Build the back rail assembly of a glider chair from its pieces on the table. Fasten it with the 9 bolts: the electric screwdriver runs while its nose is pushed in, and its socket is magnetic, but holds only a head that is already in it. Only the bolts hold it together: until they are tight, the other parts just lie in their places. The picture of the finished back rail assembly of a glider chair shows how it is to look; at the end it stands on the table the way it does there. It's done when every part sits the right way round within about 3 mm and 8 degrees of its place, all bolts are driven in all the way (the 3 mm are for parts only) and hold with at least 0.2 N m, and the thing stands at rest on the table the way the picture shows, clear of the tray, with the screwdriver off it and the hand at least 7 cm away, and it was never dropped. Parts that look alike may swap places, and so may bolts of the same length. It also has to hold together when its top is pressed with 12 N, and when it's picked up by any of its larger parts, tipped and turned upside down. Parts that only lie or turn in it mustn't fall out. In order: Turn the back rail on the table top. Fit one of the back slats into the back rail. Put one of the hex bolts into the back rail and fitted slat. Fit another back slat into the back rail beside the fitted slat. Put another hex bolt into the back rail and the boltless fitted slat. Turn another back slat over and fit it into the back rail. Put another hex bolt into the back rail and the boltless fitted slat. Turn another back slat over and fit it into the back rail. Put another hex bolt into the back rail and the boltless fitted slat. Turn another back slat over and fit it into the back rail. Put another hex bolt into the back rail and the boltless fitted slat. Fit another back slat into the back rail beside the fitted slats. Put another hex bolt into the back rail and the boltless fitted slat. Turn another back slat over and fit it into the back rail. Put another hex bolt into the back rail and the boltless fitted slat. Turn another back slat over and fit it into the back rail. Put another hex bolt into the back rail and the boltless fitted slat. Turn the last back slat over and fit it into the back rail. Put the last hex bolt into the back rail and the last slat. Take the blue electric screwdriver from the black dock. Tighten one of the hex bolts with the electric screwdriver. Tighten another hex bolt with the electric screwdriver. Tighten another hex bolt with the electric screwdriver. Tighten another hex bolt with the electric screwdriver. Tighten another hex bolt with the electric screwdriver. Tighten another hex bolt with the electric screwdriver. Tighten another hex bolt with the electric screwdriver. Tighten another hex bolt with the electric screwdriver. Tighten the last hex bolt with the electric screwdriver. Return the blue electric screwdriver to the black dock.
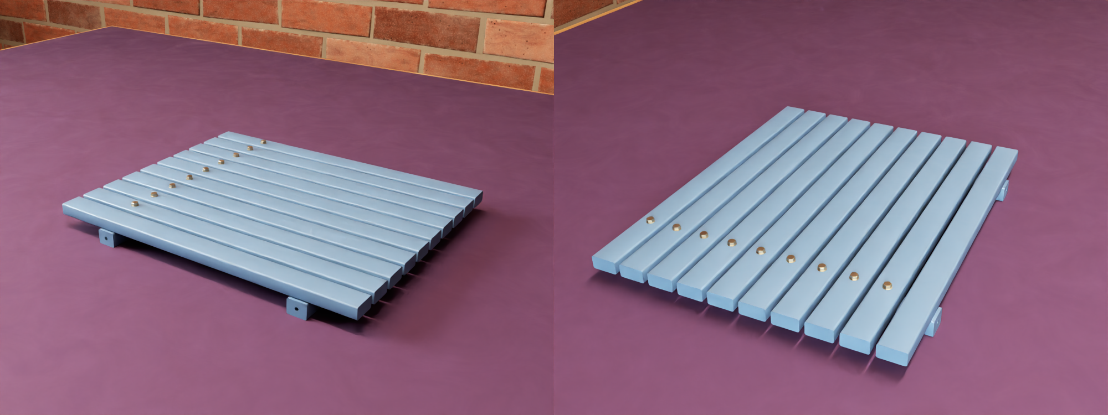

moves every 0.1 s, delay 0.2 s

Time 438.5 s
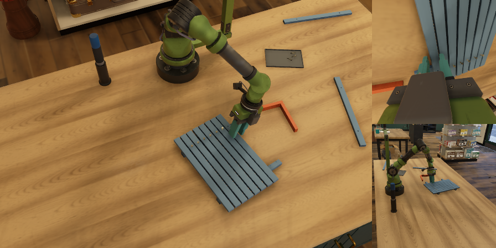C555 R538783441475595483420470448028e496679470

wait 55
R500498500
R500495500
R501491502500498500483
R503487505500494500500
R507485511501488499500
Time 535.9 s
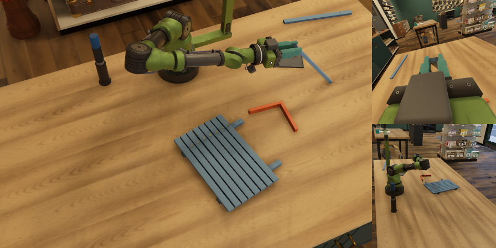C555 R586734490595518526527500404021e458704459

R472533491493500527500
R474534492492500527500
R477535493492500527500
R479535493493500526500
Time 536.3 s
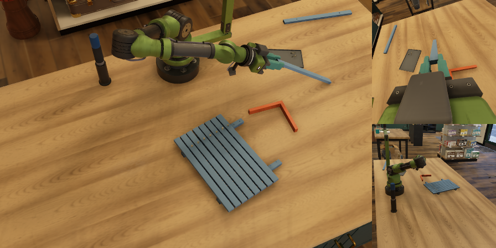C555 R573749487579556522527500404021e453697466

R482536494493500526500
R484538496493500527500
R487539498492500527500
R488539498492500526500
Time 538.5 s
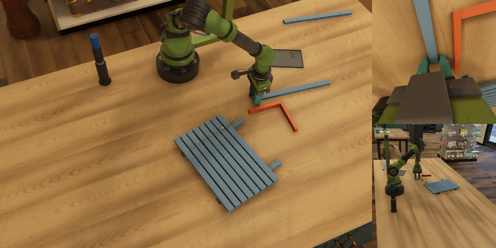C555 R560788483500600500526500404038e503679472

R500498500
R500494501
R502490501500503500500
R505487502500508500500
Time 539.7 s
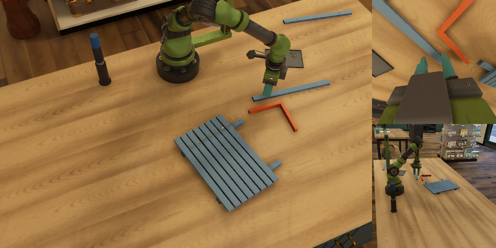C555 R574779487500600500456500410038e511676478

R523499506500534500500
R523499506500533499500
R522498506500533499500e516505505
R521498506500534500500
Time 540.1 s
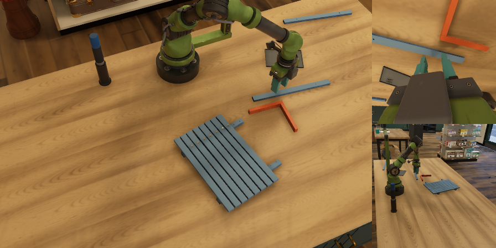C555 R584779490500600500417500444038e520678482

R522499506500534500500
R522500507500533500500
R522500507500533499500
R523501507500533499500
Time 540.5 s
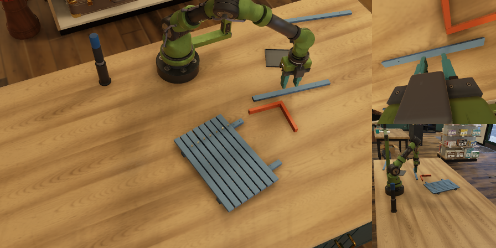C555 R594778492499600500400499493038e528680485

R523502506500533500500e517510507
R522501506500534500500
R521501506500534499500
R522501507500533499500
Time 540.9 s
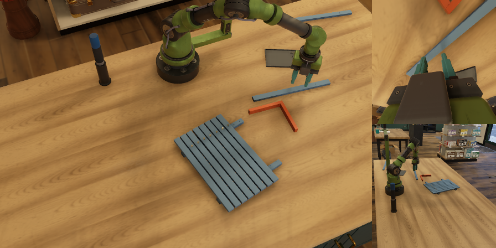C555 R604779495500600501410499543038e536684489

R522501506500533500500
R522500506500533500500
R521501505500531500500
R518501504500527500500e512511507
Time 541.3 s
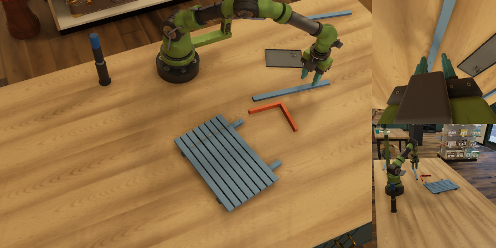C555 R613779498500600501443499582038e543688495

R513501503499520500500
R509501503499513499500
R505501502500507499500
hold
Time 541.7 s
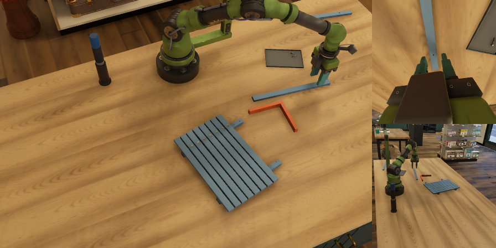C555 R620780500500600500472500596038e548692498

hold
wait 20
R499500500
R495501499
R490503496
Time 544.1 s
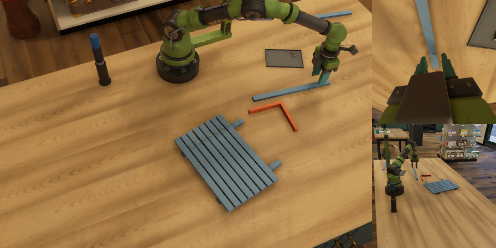C555 R620780500500600500474500597038e548692498

R484506494
R479509493
R481510494
R486510495
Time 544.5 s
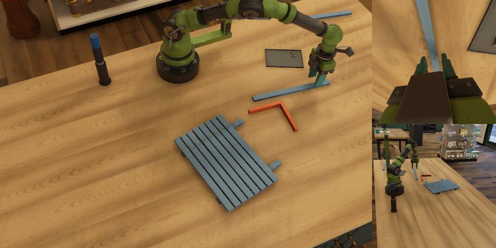C555 R614782498501600500474500597038e544689496

R492509497
R497508499
R500505500
hold
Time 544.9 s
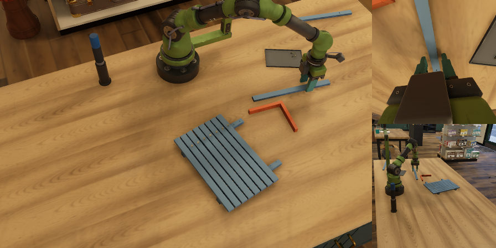C555 R609786496501600500474500597038e543688494

R500500500
R500500500500500500497
R500500500
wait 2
R500500500500500500497
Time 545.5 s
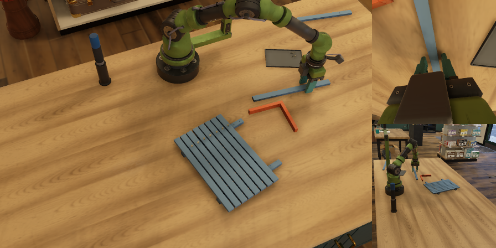C555 R609787496501600500474500597035e543688494

hold
R500500500500500500497
hold
R500500500500500500497
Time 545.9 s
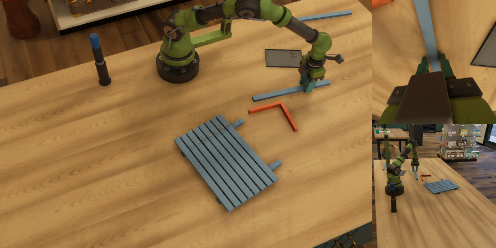C555 R609787496501600500474500597029e543688494

hold
R500500500500500500497
hold
R500500500500500500497
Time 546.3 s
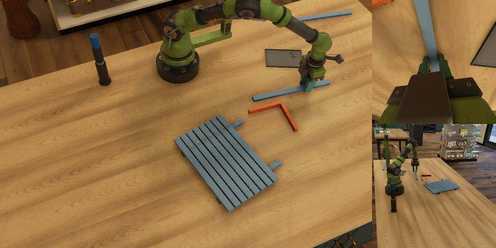C555 R609787496501600500474500597023e543688494

hold
R500500500500500500497
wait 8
R500497500
R500492500
R500485500
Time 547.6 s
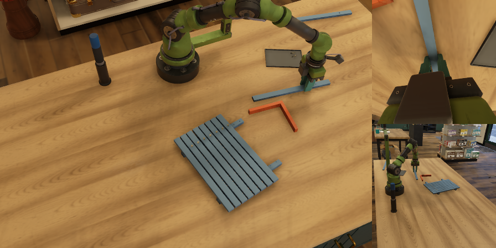C555 R609787496500600500474500597021e543688494

R500479499e493492499
R497475496500497501500
R492473493501492501500
R483477486502485501500
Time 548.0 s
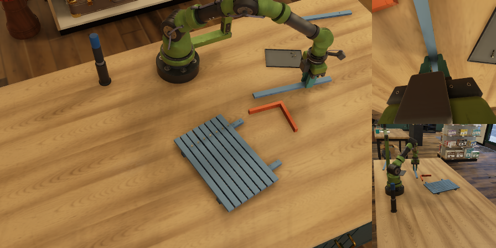C555 R609780496500600500473500596021e540684494

R474483479504479502500
R467488473504473503500
R463492470504469503500
R460496469504467504500e475495482
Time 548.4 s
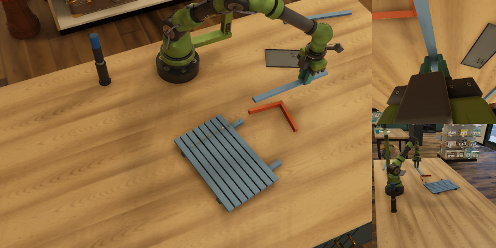C555 R600770488498600504449495586021e530679490

R458498468504467505500
R458499467503467505500
R458499467502466506500
R458499468501466506500
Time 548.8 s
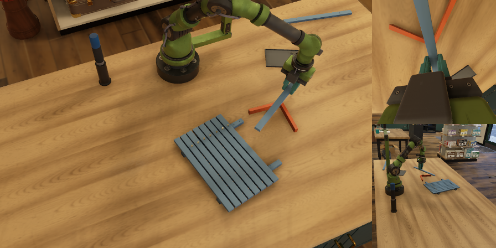C555 R582769474490599507414488550021e519676483

R458501468501467506500
R459502467500467506500e481496495
R459504467499467506500
R461505469498468506500
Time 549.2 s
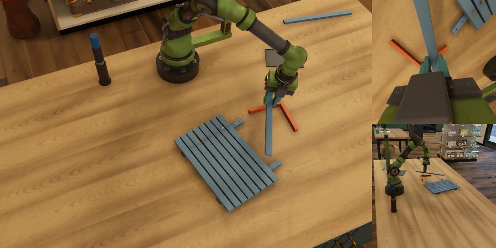C555 R563769460479598500402479501021e510674481

R465506471498471505500
R472509477499477504500
R480511483499483503500
R489510491499491502500
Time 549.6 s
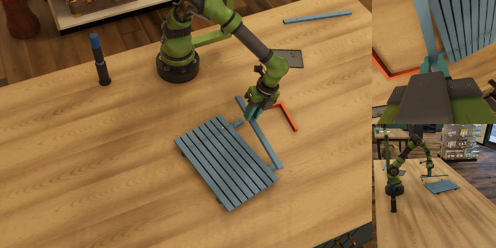C555 R547772446475596488414472458021e503672481

R496508497499497501500
R499505499499499500500
hold
hold
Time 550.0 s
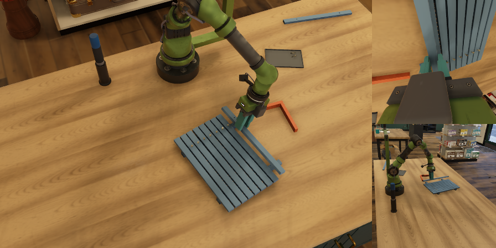C555 R542776443475595483420470448021e503672480

R500499500
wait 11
R502504501
R503508502
R504510503e502506493
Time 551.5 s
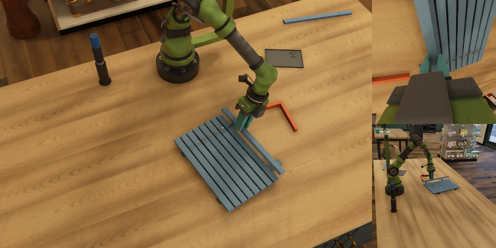C555 R542776443475595483420470448021e503673479

R504511504
R502509502
R501506500
R500503499
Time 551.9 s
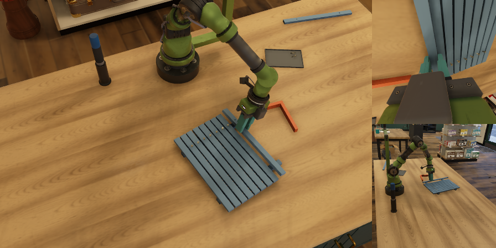C555 R544781444475595483420470448021e504675477

R500502500
R500502500
R500502500
hold
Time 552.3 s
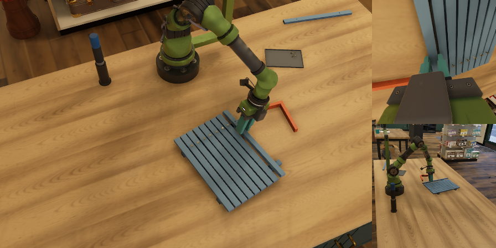C555 R544782444475595483420470448021e505676476

R500501500500500499507
hold
R500500500500500500500
hold
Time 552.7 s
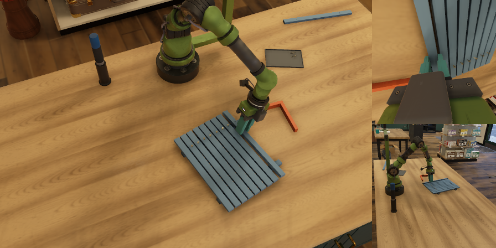C555 R544783444475595483420470448021e505676476

hold
hold
hold
hold
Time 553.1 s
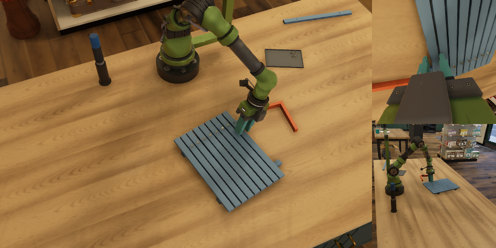C555 R544783444475595483420470448028e505676476

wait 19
R500497500
R501494501500500500503
R503489504
R506485509500501499500
R511485518501502498500
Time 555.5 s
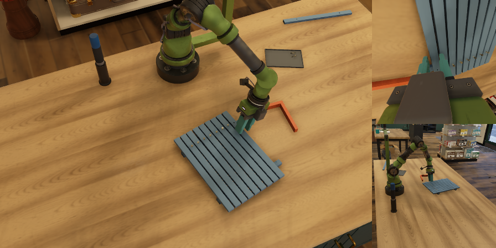C555 R545780445475595483420470448028e504675477

R518488526502503498495
R524491533502503498500
R528494538502504497500
R528497540502504497505
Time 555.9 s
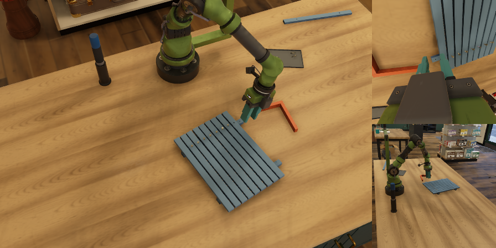C555 R552775456478596486417474450031e506672482

R527498541502504496500e511501503
R527499540503504496500
R527500539503504496500
R528499540502504496500
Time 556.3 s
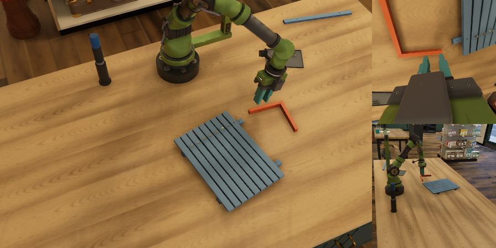C555 R564773474482598490413480455026e512672484

R528499540502504496500
R528500541502504496500
R529501541502504496500
R529502540502504496500
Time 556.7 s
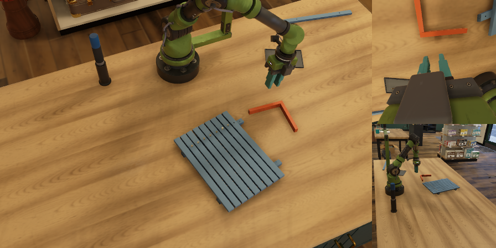C555 R577773492487599494409486460026e520673488

R528503539502504496500e522511505
R528502539502504496500
R529500538502504496500
R529501538502504496500
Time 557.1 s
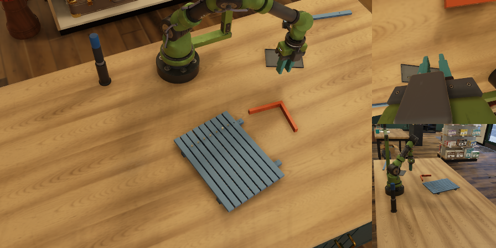C555 R590774510492600497406492466026e530678491

R527504537501504496500
R524507534501503496500
R520511529501503497500
R515514520501502498500
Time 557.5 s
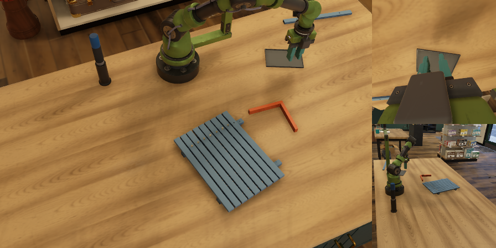C555 R602776526497600499404497471026e540683498

R509514512501501498500
R504512506e506508499
R501509502
R500505500
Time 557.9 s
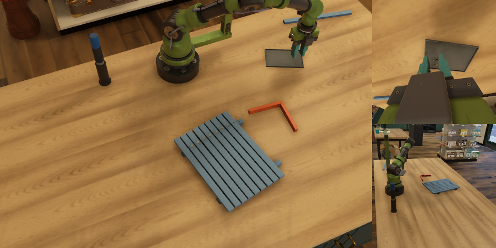C555 R606782532500600501404500474026e546688501

hold
hold
hold
hold
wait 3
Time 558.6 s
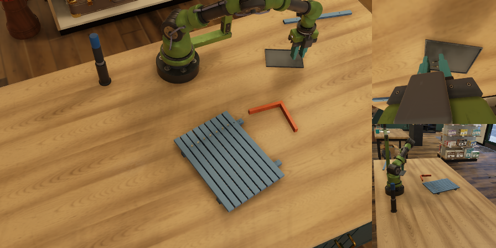C555 R606783532500600501404500473026e546688500

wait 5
R498503503
R496507507
R497509507
R498509505
R499507503
R499505501
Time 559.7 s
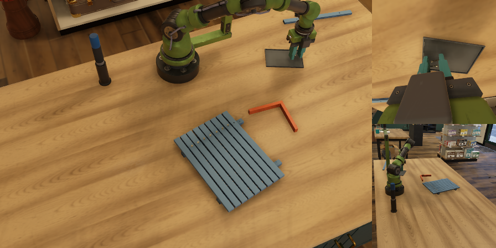C555 R605786535500600501404500474026e547689501

R500503500
hold
hold
R500500500500499500493
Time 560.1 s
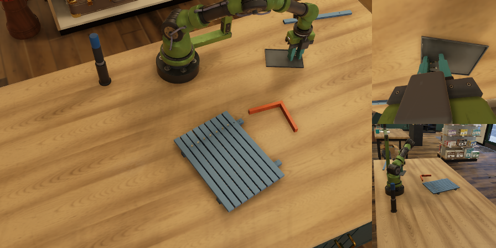C555 R605788535500600501404500473026e548690501

hold
hold
hold
hold
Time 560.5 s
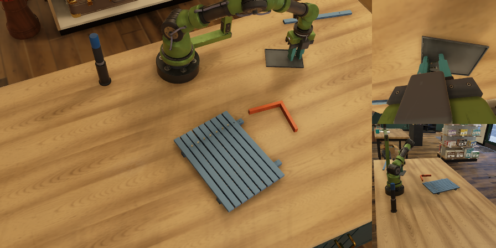C555 R605788535500600501404500473021e548690501

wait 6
R500497500
R499492500
R499484500
R500477500500499500500
R499476498500492500500
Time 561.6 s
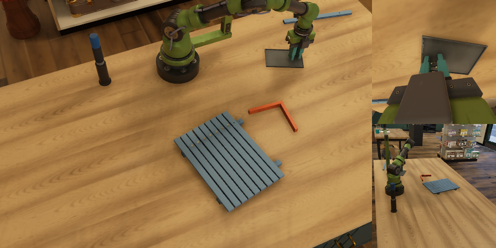C555 R604785535500600501404500473020e546688502

R497480495500484500500
R494487493500476500500e491495490
R492493491500469500500
R491496490500465500500
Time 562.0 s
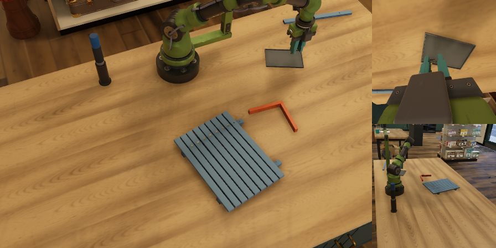C555 R604776534500600501410500456020e542684499

R492496490500464500500
R492496490500464500500e493500488
R491497490499464500500
R491498490499465500500
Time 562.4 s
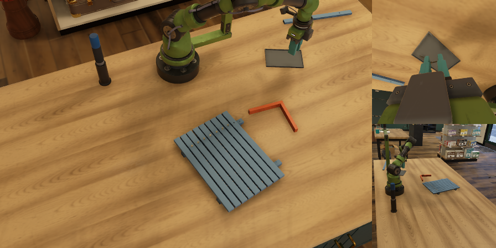C555 R600774530500600501445501417020e538683494

R491498490500465501500
R490499490500464501500e492502487
R491500490500464500500
R491500490500464500500
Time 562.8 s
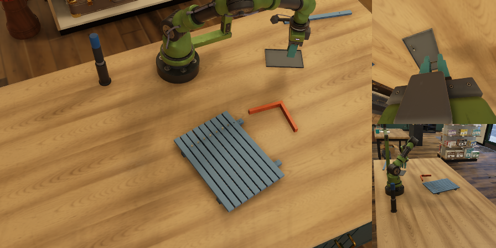C555 R596773525500600500497500400020e534682489

R491500490500464500500
R491500490500464501500
R491501490500464501500e492503488
R491501490500465500500
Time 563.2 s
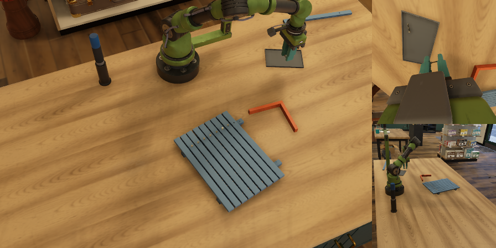C555 R592773521500600500550500413020e530682485

R490501490500465500500
R490502491500464500500
R490503491500464500500e491504488
R491504491500464500500
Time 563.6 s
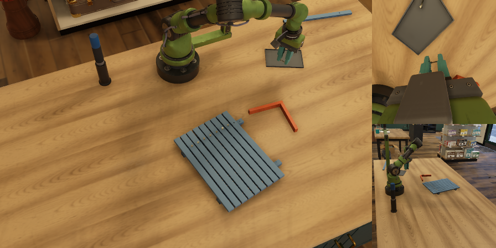C555 R587773516500600500588500452020e526683480

R491505490500464500500
R492506490500464500500
R492506490500465500500e493506489
R492508491500468500500
